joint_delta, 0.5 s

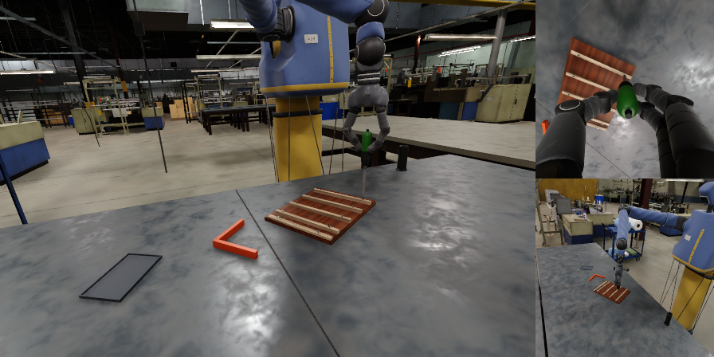R joints 101 32 -123 102 -61 3 107, 755 -173 208, 0 3 -100, 63 78 2, 16, tips 0 -20 176, 15 21 178, -15 16 177. Torso joints 852. Base. Camera 1408 -690 374, -91 27 -31, 30 95 -6

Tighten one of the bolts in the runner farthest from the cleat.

R494501499499503493499486t500523490i500477491m500482493 B500500500
